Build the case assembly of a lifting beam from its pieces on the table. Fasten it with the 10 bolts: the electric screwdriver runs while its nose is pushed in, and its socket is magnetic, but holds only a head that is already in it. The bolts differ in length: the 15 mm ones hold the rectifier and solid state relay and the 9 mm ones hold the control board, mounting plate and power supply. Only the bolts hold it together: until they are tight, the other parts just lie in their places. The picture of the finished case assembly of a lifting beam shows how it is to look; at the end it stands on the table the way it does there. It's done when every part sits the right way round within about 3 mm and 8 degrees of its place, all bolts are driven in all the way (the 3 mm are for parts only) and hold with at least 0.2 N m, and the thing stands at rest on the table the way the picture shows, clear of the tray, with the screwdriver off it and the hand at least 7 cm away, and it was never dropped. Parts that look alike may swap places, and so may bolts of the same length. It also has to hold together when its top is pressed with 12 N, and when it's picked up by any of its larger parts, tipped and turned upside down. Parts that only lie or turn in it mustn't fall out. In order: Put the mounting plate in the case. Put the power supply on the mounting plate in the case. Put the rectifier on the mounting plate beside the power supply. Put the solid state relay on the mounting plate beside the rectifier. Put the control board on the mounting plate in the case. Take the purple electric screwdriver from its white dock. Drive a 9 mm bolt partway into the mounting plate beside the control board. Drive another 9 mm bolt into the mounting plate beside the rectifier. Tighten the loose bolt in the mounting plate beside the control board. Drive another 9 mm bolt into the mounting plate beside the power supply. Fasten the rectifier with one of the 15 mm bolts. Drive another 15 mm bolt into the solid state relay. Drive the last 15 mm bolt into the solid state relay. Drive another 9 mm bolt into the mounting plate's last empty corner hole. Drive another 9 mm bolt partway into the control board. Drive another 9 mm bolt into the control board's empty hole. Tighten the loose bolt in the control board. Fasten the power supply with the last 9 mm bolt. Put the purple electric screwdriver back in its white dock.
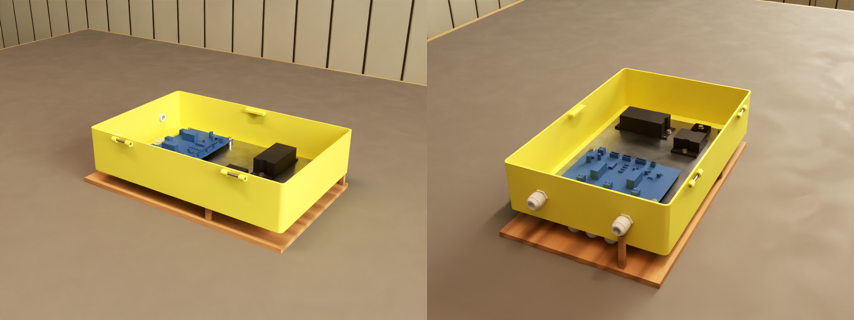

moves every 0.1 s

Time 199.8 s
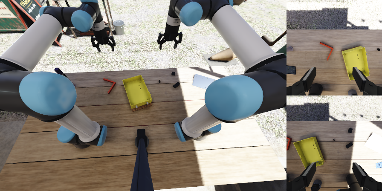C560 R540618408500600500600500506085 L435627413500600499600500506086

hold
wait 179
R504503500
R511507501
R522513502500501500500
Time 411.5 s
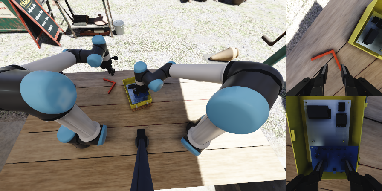C560 R494688362501600500594499534050 L432673403500600500572500431033

R482520499
R492520500
R497519500
R499515501
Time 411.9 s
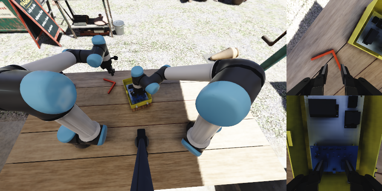C560 R491696362500600500594500535050 L432673403500600500572500431033

R500507501
hold
R500500500
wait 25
R500502500
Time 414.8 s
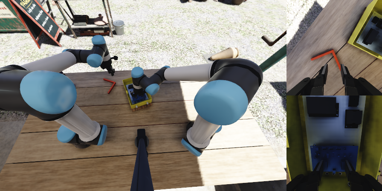C560 R491697362500600500594500535050 L432673403500600500572500431033

R500504499
R500505499
R499504500
R500503500
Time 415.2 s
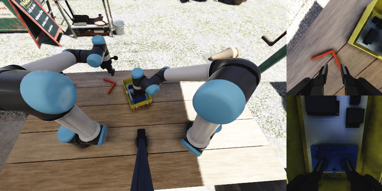C560 R491699362500600500594500535050 L432673403500600500572500431033

R500503500
R500503500
R500502500
R500502500
R500500500
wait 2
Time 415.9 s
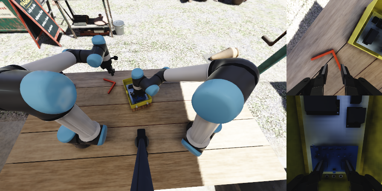C560 R491700362500600500594500535050 L432673403500600500572500431033

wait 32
R500500500500500500515
R500500500500500500508 L493501499501499500500
L485502498502498501504
L474503496506493503500
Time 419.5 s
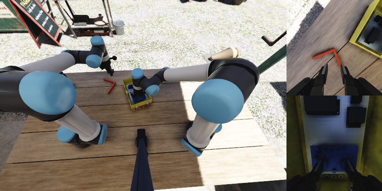C560 R491700362500600500594500535059 L429674403499600501573501432033

L463504494512487506510
R500494500 L459504494517481508500
R500486500 L459504494520478509506
R501480500 L461504494521477508500
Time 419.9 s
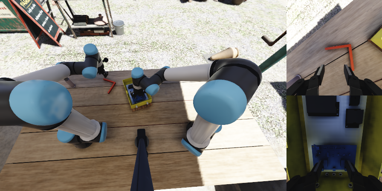C560 R491697362500600500594500535058 L412675401486597522587522455048

R502478500 L461504494522476508508
R509478499500501500500 L461504494522475508500
R518480499500503500500 L462504494522476507500
R530482500500506500500 L462503495523476506500
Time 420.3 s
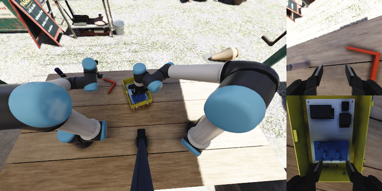C560 R495687362499600500594500533058 L395677398466584542592539498056

R541483499500510499500 L463502495524476506500
R546484499500513499500 L463502494524476506500
R548487500500514499500 L462503494524477505500
R548489499499514499500 L462503494525477505500
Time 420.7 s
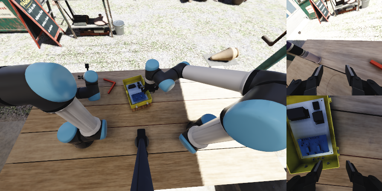C560 R514681362499600501599501516058 L379678396444564553583538542056

R548490498499514499500 L464503494525477505500
R548490498500514499500 L464503494525478504500
R548490499500514499500 L463503494526478504500
R545491499500513499500 L461504494525479505500
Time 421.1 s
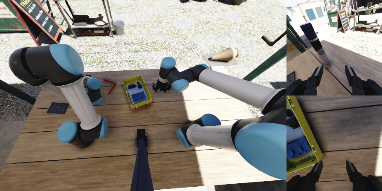C560 R535676361499600500600501495058 L364678393424542550561518577056

R541492499499511498500 L459504494524481505500
R532493499499507498500 L461504496517487504500
R522495500 L466504499508494503500
R512498500 L474502503503498502500
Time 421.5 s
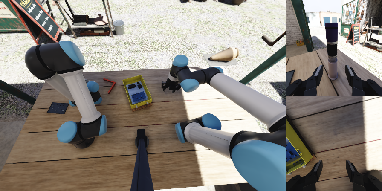C560 R549673360499600500599501484058 L347680392414527543545501589056

L482500506
R501500500 L490500505
hold
L500500500
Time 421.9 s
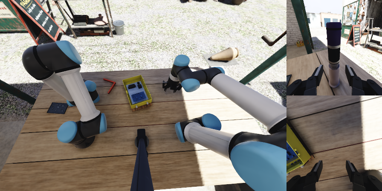C560 R550673360500600500599500484058 L342680393414526543545500589056

hold
hold
L500500500
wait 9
L498500501
L494500503
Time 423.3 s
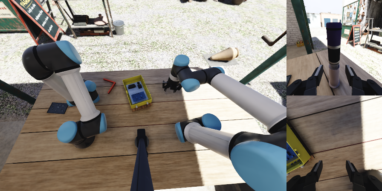C560 R550673360500600500599500484058 L341680394414526543545500589056

L489500505
L485500508
L482500509
L482500509
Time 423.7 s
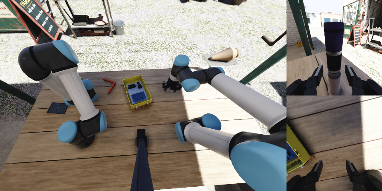C560 R550673360500600500599500484058 L335680397413526543544500590056

L483500508
L487500506
L492500504
L496500502
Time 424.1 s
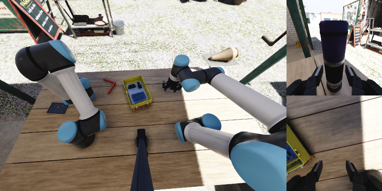C560 R550673360500600500599500484058 L330680399414526543545500589056

hold
hold
L500499500500500500460
L500499500500500500460
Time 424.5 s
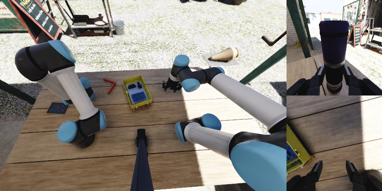C560 R550673360500600500599500484058 L330680399414526543545500589035

L500500500500500500460
L500500500500499500490
L500501500500499500490
L500501500500500500490
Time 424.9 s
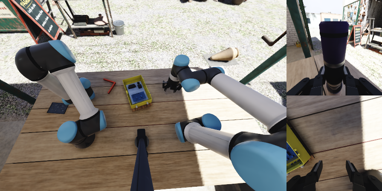C560 R550673360500600500599500484058 L330680399413526543544500590035

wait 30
L500500500
L500494500
L500486500
L500477500
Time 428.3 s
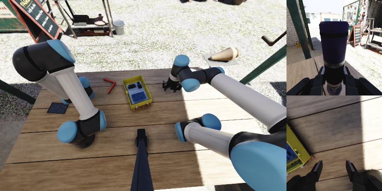C560 R550673360500600500599500484058 L329676399413526543544500590035

R499499501 L501472500
R495495503 L501470499
R490490505 L501470499
R481483509500499500500 L502470500
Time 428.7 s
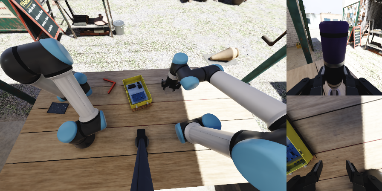C560 R547670362500600500599500484058 L330664399413526543544500590035

R473475513500498500500 L505468500
R469470516500496500500 L516466500500501500500
R467468517500495501500 L528466502500503500500
R466468517500494501500 L538473503500505500500
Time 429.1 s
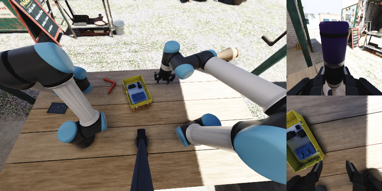C560 R533657369500600500600500490058 L338650400415525545547500588035

R466467517500494501500 L545482504500507499500
R466467517500494501500 L550491505500510500500
R466468518499493500500 L551497506500511500500
R465468519499493500500 L551499506501511500500
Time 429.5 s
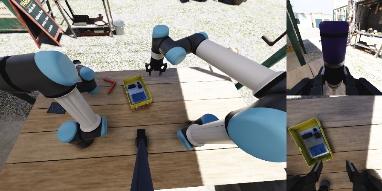C560 R518642376501600500600499501058 L360647402422526557559500581035

R465469518500494501500 L551499506500511500500
R464471518500494501500 L550500506500511500500
R462473519500494501500 L551500506500512499500
R461476520499493500500 L551500506500512499500
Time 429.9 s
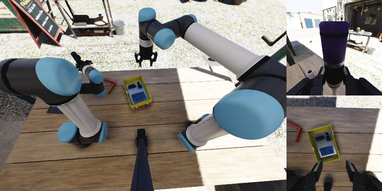C560 R502630384500600501600500510058 L383646404432526569571500570035

R460478521499493500500 L552500505500511500500
R459481521500494501500 L552500505500511500500
R457483521500494501500 L552500505500512500500
R456485522500494501500 L552500505500512499500
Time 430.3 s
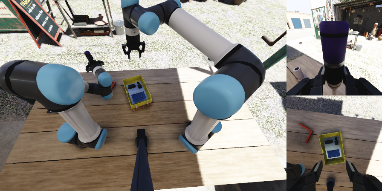C560 R483621394500600500598500519058 L405646406444526579582500558035

R456487522500494500500 L552500505500512499500
R457487522500494500500 L552500505500512500500
R457489521499494501500 L552500505500512500500
R460491520499496501500 L552500505500511500500
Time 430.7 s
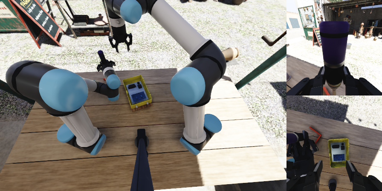C560 R464615402500600500596500528058 L428646408458526587590500543035

R465494519 L553500506500511500500
R475499514500499500500 L550500505500509500500
R484503509 L545500504500507499500
R492508505 L535500504
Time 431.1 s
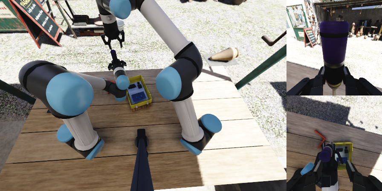C560 R454615408500600500596500529058 L449646410468526591594500533035

R498512502 L524500503500502500500
R500508501 L512501502
L504500501
hold
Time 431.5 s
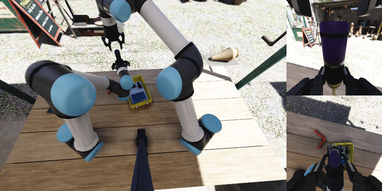C560 R454618408500600500596500529058 L453647411469526591595500532035

R500500500
L500500500
R500500500
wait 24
R500504500
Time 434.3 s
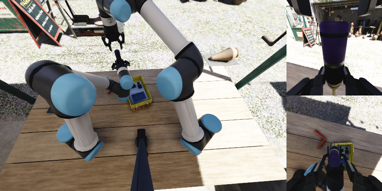C560 R454618408500600500596500529058 L453647411469526591595500532035

R500509500
R501514499
R501517499
R500520500
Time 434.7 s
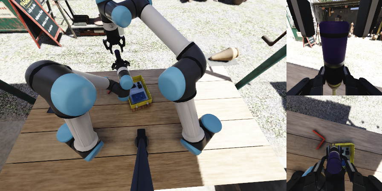C560 R454625408500600500596500529058 L453647411469526591595500532035

R500522500
R500522500
R500520500
R500516500
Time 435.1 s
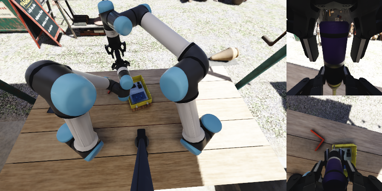C560 R454634408500600500596500529058 L453647411469526591595500532035

R500511500
R500506500
hold
hold
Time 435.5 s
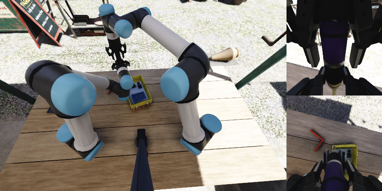C560 R454637408500600500596500529058 L453647411469526591595500532035

R500500500500500500460
R500500500500500500460
R500500500500500500490
R500500500500500500490
R500500500500500500490
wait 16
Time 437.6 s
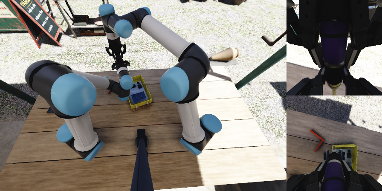C560 R454637408500600500596500529045 L453647411469526591595500532035

L500500500500500500517
hold
hold
hold
